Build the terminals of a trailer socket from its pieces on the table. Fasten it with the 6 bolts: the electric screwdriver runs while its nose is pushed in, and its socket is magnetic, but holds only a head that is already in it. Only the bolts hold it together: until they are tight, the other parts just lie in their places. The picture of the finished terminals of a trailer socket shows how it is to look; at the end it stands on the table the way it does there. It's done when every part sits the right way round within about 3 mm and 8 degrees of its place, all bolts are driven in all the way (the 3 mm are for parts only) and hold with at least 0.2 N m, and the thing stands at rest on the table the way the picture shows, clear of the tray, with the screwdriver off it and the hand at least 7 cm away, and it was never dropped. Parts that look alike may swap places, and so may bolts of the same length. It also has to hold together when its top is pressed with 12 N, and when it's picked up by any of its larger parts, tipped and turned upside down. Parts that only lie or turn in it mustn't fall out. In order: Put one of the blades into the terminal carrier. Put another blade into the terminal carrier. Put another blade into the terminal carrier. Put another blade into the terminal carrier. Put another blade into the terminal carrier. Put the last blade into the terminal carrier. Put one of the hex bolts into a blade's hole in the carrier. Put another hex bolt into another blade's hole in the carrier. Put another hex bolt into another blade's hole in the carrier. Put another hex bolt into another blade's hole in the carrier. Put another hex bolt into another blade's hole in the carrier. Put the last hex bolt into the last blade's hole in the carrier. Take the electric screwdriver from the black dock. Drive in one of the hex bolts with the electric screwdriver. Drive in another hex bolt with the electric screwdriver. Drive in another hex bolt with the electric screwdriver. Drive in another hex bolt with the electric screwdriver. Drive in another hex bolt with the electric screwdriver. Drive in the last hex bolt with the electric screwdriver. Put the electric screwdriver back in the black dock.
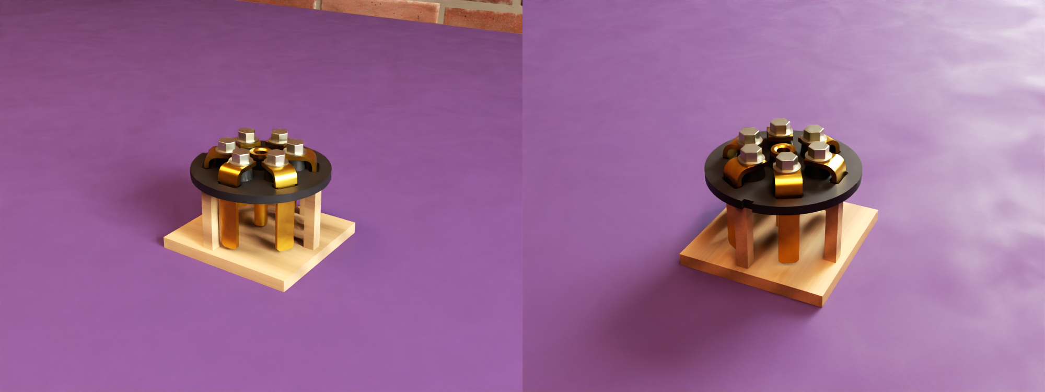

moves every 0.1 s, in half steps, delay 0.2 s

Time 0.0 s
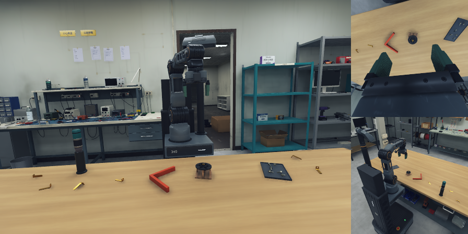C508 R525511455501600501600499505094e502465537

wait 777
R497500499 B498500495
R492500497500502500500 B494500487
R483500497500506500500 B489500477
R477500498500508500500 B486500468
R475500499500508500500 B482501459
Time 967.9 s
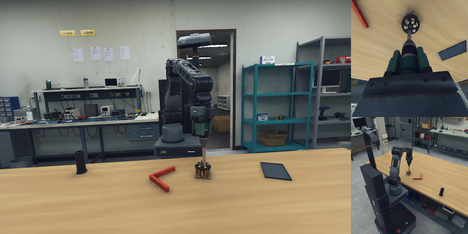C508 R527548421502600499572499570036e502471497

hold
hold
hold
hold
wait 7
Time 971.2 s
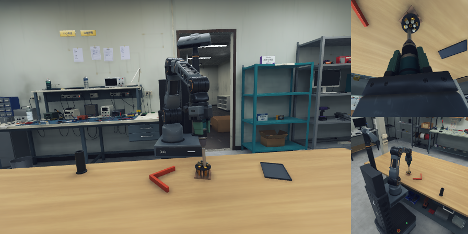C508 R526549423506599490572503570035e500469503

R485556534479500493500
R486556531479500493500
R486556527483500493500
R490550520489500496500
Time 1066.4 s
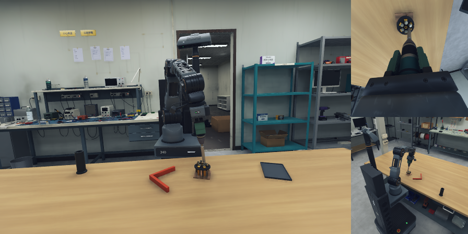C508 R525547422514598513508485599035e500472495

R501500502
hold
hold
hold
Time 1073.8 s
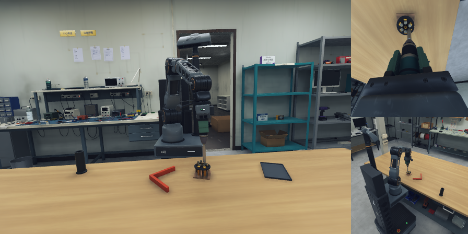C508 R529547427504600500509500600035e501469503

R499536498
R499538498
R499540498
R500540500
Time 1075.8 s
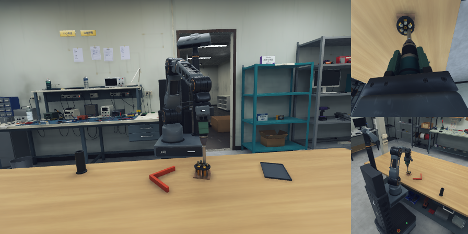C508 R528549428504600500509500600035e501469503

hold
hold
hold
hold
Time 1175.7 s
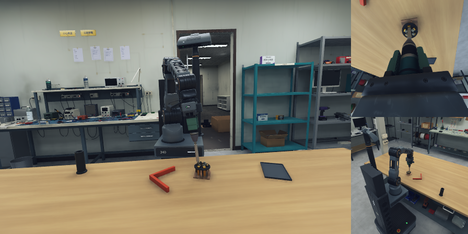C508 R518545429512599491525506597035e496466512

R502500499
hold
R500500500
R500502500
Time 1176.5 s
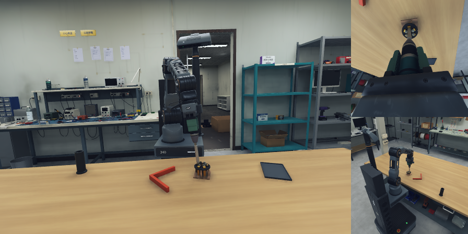C508 R518546429512599491525506597035e496466511

R500500500
hold
hold
hold
hold
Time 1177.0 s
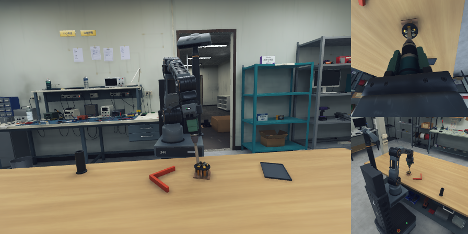C508 R518547429512599491525506597035e496466511

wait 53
R501498497501500502500
R507500492505500506500
R511500486510500511500
R515500484512500512500
R512504488511500508500
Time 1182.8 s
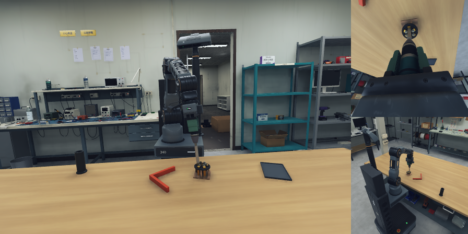C508 R519547428510599493525505597035e496467509

R505508493
R499512498
R498516501
R500520500
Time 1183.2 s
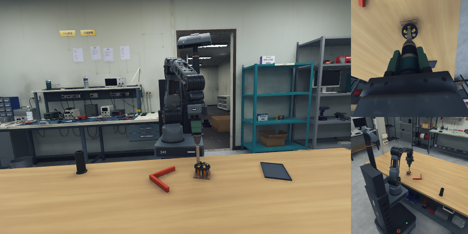C508 R522547426504600500525499597035e499469503

R500522500
R500526500
R499528498
R499532498
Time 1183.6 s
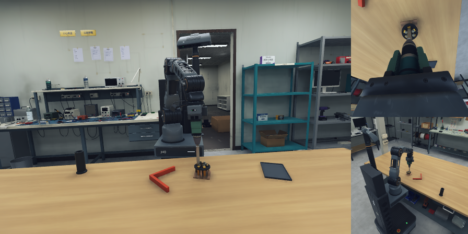C508 R521547426504600499525500597035e499469503

R500534500
R500536500
hold
R500538500
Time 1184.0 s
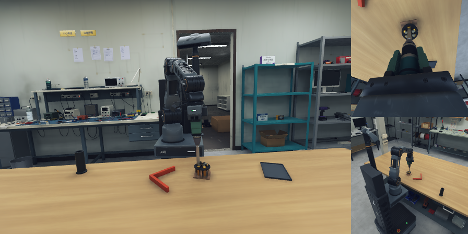C508 R521548426504600500525499597035e499469503

R500540500
hold
R499540498
hold
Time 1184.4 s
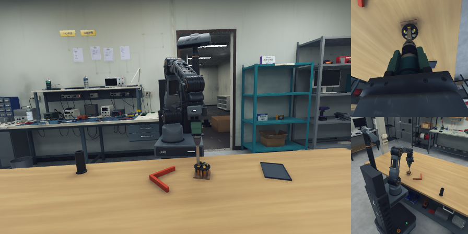C508 R521548426504600499525500597035e499469503

R500542500
hold
hold
R499542498
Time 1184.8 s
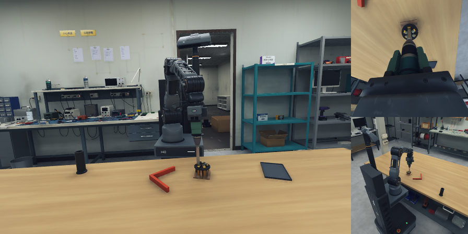C508 R521548426504600499525499597035e499469502

hold
hold
hold
hold
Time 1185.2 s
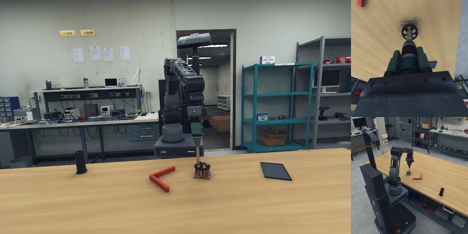C508 R521548426504600500525499597035e499469502

hold
hold
hold
hold
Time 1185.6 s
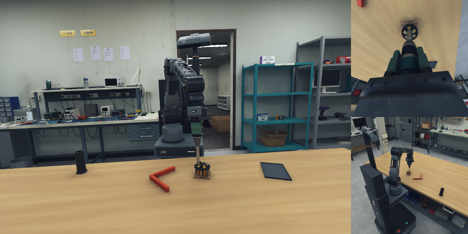C508 R521549426504600500525499597035e499469502

hold
hold
hold
hold
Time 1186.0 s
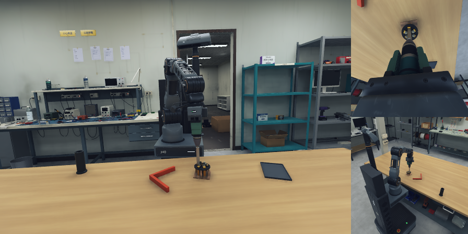C508 R521549426504600500524499597035e499469502

hold
hold
hold
hold
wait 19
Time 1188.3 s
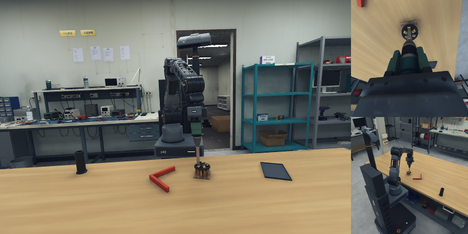C508 R521549426504600500525499597035e499469502

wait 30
R502540499501500502500
R504542500500500504500
R510544502498500510500
R513546505495500513500
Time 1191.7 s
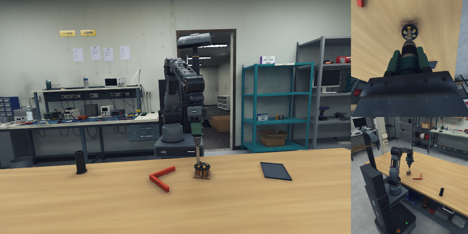C508 R522549426504600500525500597035e499469502

R520548508495500518500
R524548508494500520500
R528552509494500525500
R529554510492500526500
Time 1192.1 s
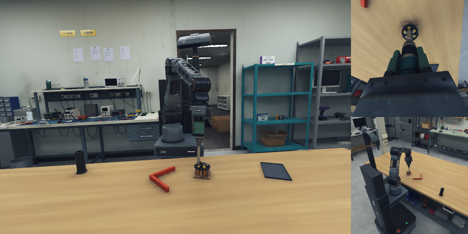C508 R525549427495600496525505597035e501469503

R530558512491500528500
R529558510493498528500
R524556508495498522500
R517550507498498514500
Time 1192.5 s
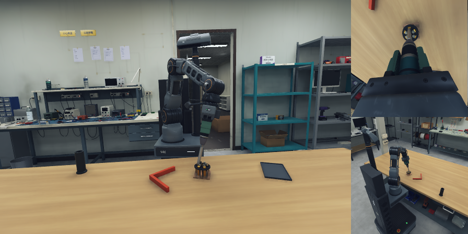C508 R531550429475596490524516596035e506470502

R511538504502498508500
R505528502502500504500
R501516502
R496506502
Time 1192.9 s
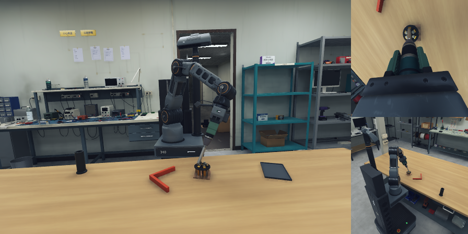C508 R537552431460590484519525595035e511472501

R494498501505500493500
R493490499505500493500
R491486500505500491500
R488482497504500489500
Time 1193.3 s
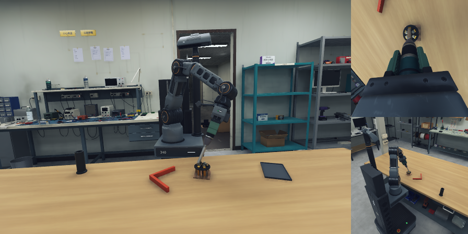C508 R537551431460590484519525595035e511472501

R481476493505500487500
R473478486507502481500
R465478483509500473500
R461480479510500471500
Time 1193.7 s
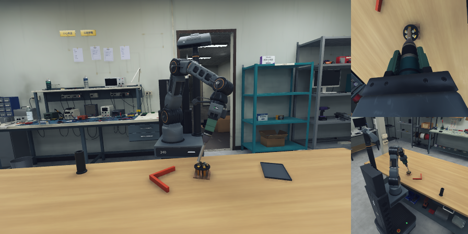C508 R534547430467594488521520596035e508470503

R460486477509500472500
R461492479509500472500
R465496483507500477500
R474498488505500482500
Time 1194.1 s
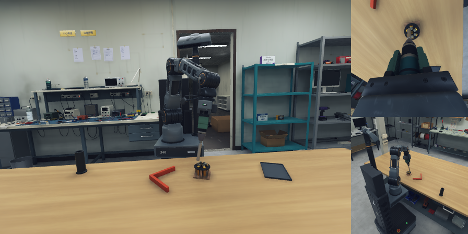C508 R527544426488599495524508597035e502469503

R486498494504500489500
R491498495502500495500
R495498498501500497500
hold
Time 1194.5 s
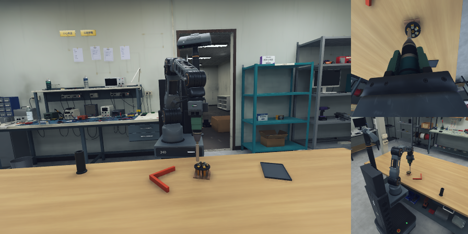C508 R521543423502600499525500597035e499469502

hold
hold
hold
hold
hold
